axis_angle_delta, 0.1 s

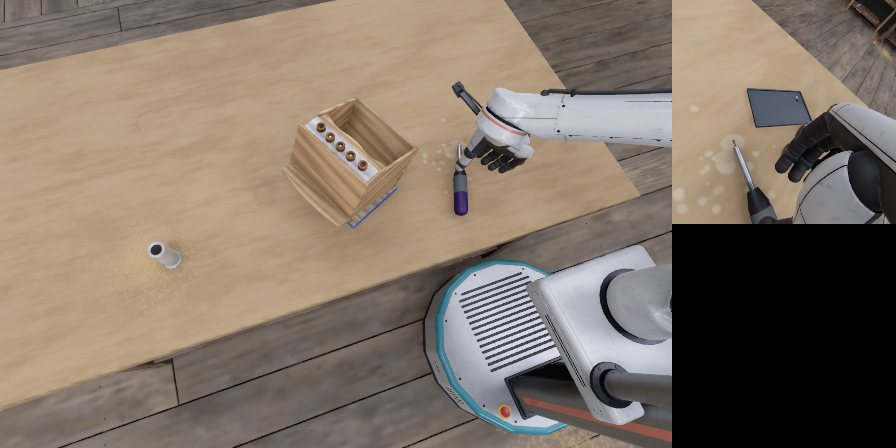R 511 209 94, 2 15 -99, 21 -97 -15, 56, tips 21 28 176, 29 105 178, 6 105 178, -17 106 173, -39 109 155. Base. Camera 198 706 838, 32 -14 -94, -32 -95 3

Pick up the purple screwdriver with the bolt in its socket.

position: -1.6 0.7 -0.6; rotation: 0.05 0.05 -1.00 15.5; gripper: 5.7; thumb: 0.0 -0.1 0.0; index: 0.0 0.0 0.0; middle: 0.0 0.0 0.0; ring: 0.0 0.0 0.0; little: 0.0 -0.1 0.0
